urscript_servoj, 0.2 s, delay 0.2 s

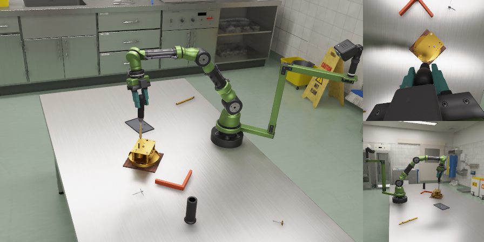R joints 56 31 4 60 -26 117 -153, 322 -344 276, 13 25 -96, 88 -47 0, 36. Camera 1715 333 1079, -82 -28 -50, -36 93 7
servoj([0.9778, 0.5475, 0.0719, 1.0542, -0.4588, 2.0425, -2.6784])
rq_move(156)

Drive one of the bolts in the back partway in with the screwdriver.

servoj([0.9651, 0.4943, 0.0262, 1.1428, -0.3390, 1.9124, -2.4135])
rq_move(255)
